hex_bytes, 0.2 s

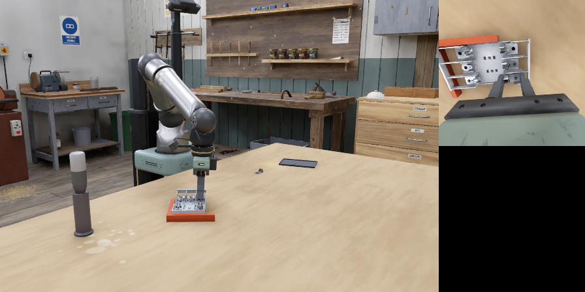R -60 399 1139, -5 100 2, -2 -2 100, 34. Base. Camera 430, 0 22 98, 100 0 0

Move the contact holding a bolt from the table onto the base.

7FD7FF840800800800B88800800800
